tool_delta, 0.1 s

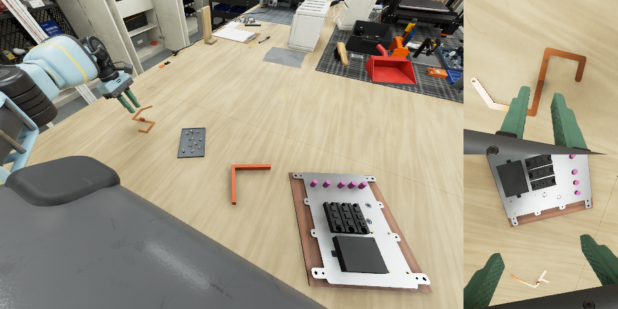R 399 156 121, 0 100 0, 6 0 100, 91. L -390 429 572, 26 96 -7, -25 0 -97, 26. Base. Head 28 52. Camera 497, 0 79 61, 100 0 0

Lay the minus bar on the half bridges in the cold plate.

R500500500500500500500 L499500506500499501500 B500500500 E500500
